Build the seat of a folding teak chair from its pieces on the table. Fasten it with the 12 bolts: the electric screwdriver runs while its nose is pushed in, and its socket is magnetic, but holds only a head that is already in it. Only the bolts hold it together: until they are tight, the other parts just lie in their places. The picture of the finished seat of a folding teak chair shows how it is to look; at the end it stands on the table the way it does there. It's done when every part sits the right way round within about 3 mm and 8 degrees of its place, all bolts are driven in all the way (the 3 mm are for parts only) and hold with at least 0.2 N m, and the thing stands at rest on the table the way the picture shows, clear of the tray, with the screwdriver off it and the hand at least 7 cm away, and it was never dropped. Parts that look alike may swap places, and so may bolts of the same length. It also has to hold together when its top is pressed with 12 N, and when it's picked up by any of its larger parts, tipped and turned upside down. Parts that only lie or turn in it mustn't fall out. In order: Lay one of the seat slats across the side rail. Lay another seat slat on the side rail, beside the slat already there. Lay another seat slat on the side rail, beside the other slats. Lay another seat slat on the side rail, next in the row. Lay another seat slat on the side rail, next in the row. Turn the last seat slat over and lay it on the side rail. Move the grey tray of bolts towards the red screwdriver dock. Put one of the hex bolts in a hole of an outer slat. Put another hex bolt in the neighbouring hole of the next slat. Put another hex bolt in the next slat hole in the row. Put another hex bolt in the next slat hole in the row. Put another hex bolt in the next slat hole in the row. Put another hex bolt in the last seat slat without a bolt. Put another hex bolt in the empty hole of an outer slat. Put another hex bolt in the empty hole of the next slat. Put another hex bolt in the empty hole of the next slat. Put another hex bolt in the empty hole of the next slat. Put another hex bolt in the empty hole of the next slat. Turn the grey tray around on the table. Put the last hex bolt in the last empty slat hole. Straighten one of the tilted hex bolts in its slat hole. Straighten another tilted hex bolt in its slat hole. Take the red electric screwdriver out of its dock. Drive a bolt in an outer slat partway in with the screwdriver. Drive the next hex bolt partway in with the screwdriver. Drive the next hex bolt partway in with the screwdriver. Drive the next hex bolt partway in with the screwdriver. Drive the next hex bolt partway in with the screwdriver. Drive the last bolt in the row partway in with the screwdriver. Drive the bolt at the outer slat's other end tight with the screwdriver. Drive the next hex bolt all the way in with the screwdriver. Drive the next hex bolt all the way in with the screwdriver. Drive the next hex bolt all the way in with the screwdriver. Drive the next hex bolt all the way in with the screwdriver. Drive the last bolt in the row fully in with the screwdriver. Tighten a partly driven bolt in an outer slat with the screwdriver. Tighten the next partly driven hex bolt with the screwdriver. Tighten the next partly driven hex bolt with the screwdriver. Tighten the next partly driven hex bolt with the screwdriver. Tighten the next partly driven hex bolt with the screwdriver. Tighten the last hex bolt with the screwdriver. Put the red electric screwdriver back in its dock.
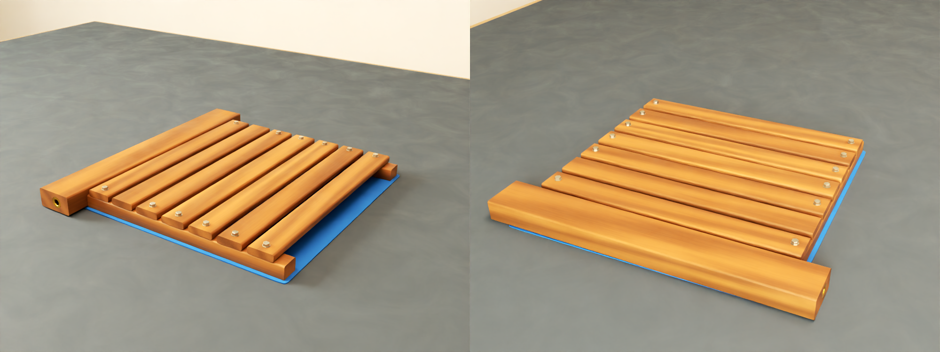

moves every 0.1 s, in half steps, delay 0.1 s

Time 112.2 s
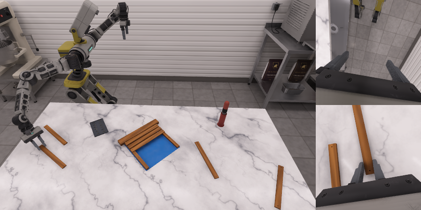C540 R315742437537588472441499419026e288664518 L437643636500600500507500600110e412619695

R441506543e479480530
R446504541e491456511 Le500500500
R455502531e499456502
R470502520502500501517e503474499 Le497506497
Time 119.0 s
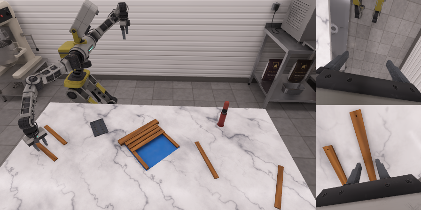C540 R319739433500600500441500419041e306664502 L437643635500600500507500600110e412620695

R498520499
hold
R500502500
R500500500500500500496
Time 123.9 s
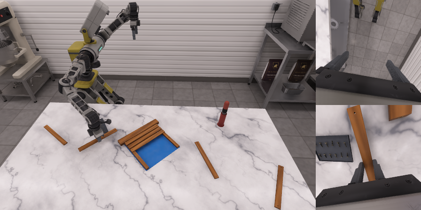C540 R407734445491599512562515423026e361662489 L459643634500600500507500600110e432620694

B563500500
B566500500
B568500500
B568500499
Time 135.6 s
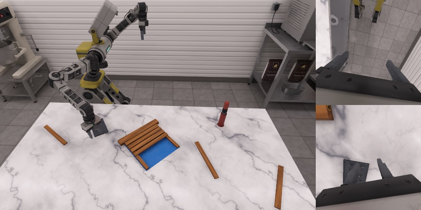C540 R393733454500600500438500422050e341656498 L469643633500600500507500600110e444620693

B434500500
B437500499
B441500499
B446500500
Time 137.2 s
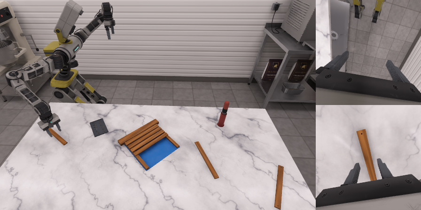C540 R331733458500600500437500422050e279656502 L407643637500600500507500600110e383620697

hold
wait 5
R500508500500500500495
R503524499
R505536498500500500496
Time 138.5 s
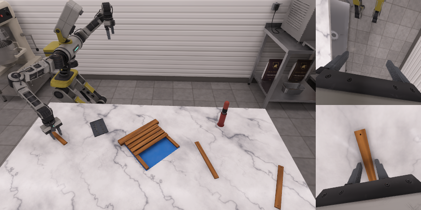C540 R332742458500600501438500422037e282657501 L407643637500600500508500600110e383620697

hold
hold
R500500500500500500496
hold
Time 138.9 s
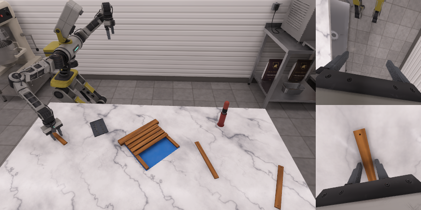C540 R332743458500600500438500422033e283657500 L407643637500600500508500600110e383620697

R500500500500500500496
hold
R500500500500500500496
hold
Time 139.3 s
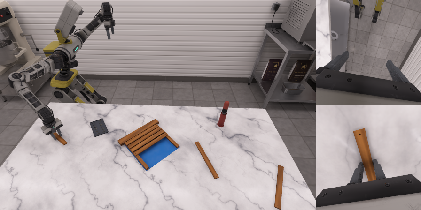C540 R332743458500600500437500422026e283657500 L407643637500600500508500600110e383620697

R500500500500500500496
hold
R500500500500500500496
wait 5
R500494500
R499476502
R502460501500494500500
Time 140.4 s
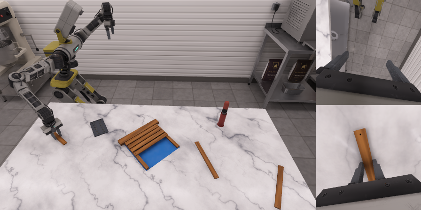C540 R332742458500600500438500422026e283657500 L407643637500600500508500600110e383620697

R509450495503480499500e491500505
R516456492505466498500
R525474491507450499500
R532490490507440499500
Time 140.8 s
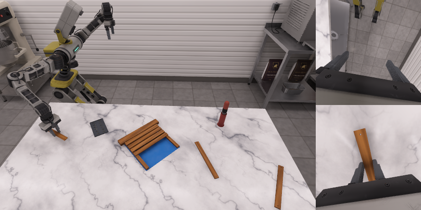C540 R334733456501600503454503411026e281657501 L407643637500600500507500600110e382620697

R533498488508438497500
R532498485507438499500
R531498487509436499500
R531498487508436501500
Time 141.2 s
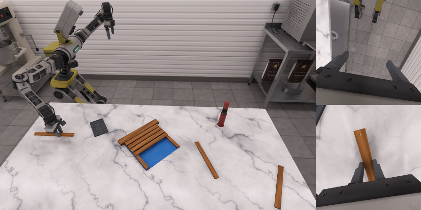C540 R342732454499600509500509400026e290658497 L407643637500600500508500600110e382620697

R530496486508436501500
R528496486507438503500
R525498487506444502500
R522504490506454502500
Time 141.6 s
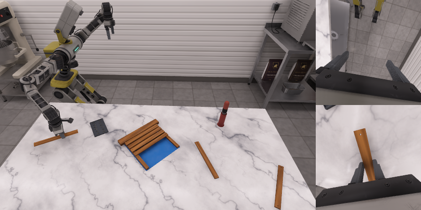C540 R348731450492599514546515412026e302660494 L407643637500600500508500600110e382620697

R512518492504472502500
R506524496500488500500
hold
hold
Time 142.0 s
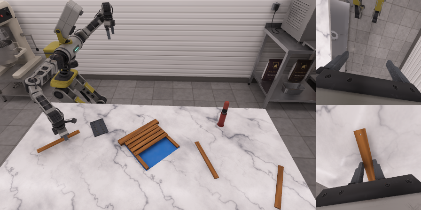C540 R351735449489598514561517423026e309662493 L407643637500600500508500600110e382620697

R498500499500500500500
hold
hold
B501500500
B505500500
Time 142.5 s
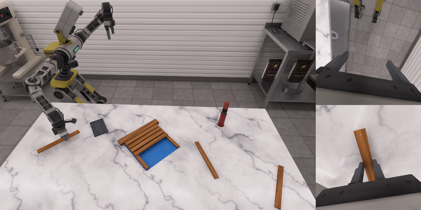C540 R351735449490598514561517423026e309662493 L407643637500600500507500600110e382620697

B512500500
B520500500
B528500500
B534500500
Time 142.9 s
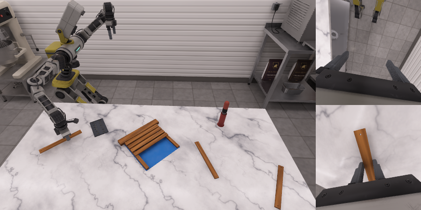C540 R355735449490599514561517423026e314662493 L411643637500600500508500600110e387620697

B540500500
B546500500
B552500500
B556500500
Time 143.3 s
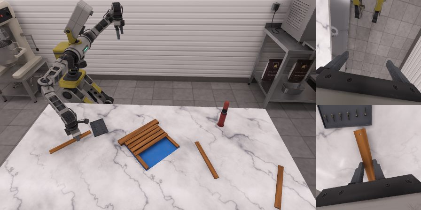C540 R373735447490599514561517423026e331662491 L429643636500600500508500600110e405620695

B560500500
B563500500
B566500500
B569500500
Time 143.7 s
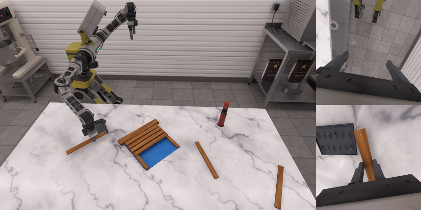C540 R399735446490598514561517423026e358662490 L455643634500600500508500600110e431620693

B570500500
B571500500
B570500500
B569500500
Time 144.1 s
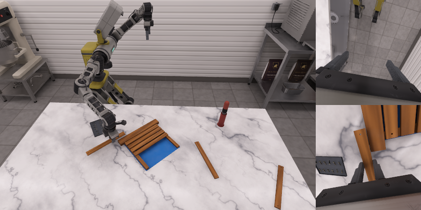C540 R430735443490598514561517423026e389662487 L486643632500600500507500600110e462620691

B568500500
B566500500
B562500500
B558500500
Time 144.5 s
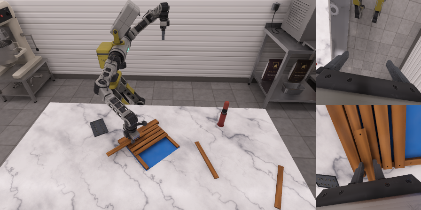C540 R460735441489598514561517423026e419662485 L517643629500600500508500600110e492620689

B553500500
B548500500
B543500500
B537500500
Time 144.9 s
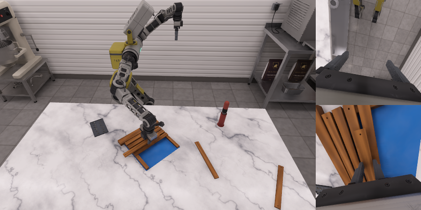C540 R484735439489598514561517423026e443662483 L541643628500600500507500600110e516620687

B531500500
B524500500
B517500500
B509500501
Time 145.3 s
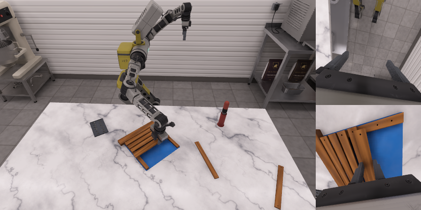C540 R499735438489598514561517423026e457662482 L555643627500600500508500600110e530620686

hold
hold
hold
hold
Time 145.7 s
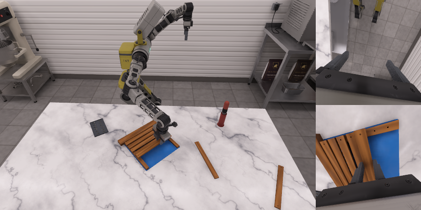C540 R501735438489598514561517423026e459662482 L557643627500600500507500600110e533620686

hold
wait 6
R500504500
R502512501
R502518501
